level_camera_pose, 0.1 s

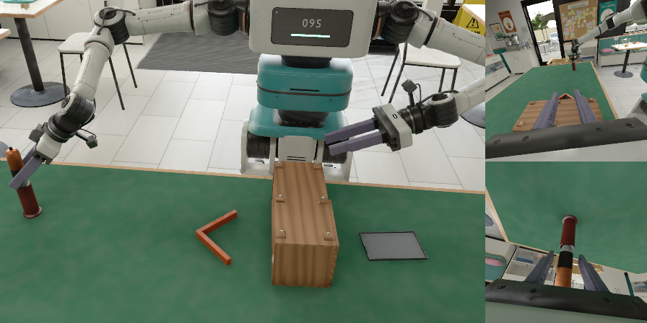R -574 684 909, -70 70 -12, 16 0 -99, 62. L 218 549 866, -95 31 -7, -7 0 100, 40. Base. Camera 813, 1 57 82, 100 -1 0
R357671477430570488516500401062 L555637467405531493493500600040 B500500500

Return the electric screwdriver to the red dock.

R359668478430570488516500401067
